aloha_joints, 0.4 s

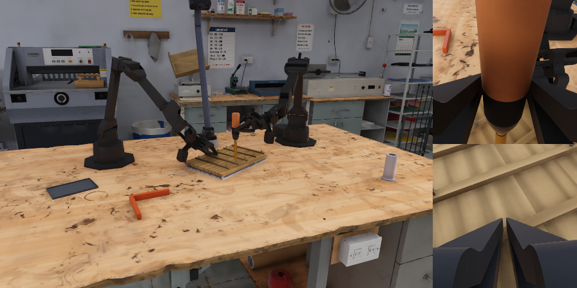R joints 55 15 123 85 30 -116, 234 -48 803, -10 73 -67, 99 13 0, 3. L joints 44 16 106 91 49 64, 321 6 929, -11 -93 -34, -99 12 0, 30. Camera 1417 -471 1230, -90 33 -29, 34 94 1
[0.766, 0.284, 1.850, 1.585, 0.850, 1.117, 0.46, 0.954, 0.257, 2.153, 1.482, 0.530, -2.027, 0.04]

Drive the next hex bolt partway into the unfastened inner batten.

[0.762, 0.295, 1.844, 1.577, 0.869, 1.113, 0.30, 0.954, 0.257, 2.153, 1.482, 0.530, -2.027, 0.04]
